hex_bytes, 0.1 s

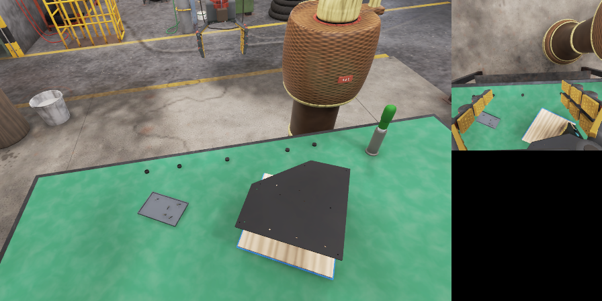R -36 425 926, -1 100 0, 99 1 15, 132. Base. Camera 776, -4 70 71, 100 6 0

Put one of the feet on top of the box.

7E17F87FF7FE8028724DA800800800
